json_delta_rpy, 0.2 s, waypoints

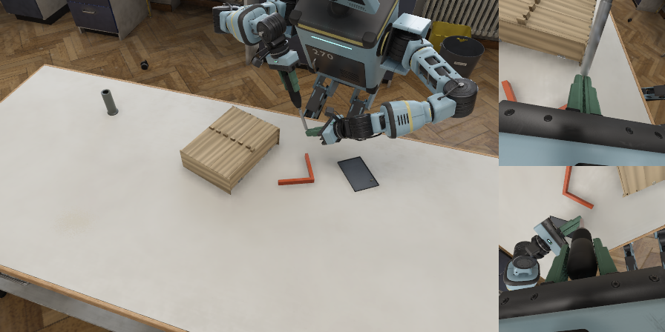R 506 15 301, 1 42 -91, -29 -87 -40, 36. L 507 103 136, 1 -83 -56, -100 0 0, 1. Base. Camera 1453 501 1107, -54 -38 -75, -56 83 -2

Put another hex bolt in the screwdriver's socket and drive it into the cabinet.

{"right": {"position": {"x": -0.2, "y": 0.1, "z": 0.6}, "rotation": {"roll": 0.4, "pitch": 0.2, "yaw": -0.5}, "grip": 0.00}, "left": {"position": {"x": 0.0, "y": 0.2, "z": -0.3}, "rotation": {"roll": 0.1, "pitch": 0.0, "yaw": 0.0}, "grip": 0.08}, "base": {"forward": -0.5, "left": -0.1, "turn_left": 0.0}}
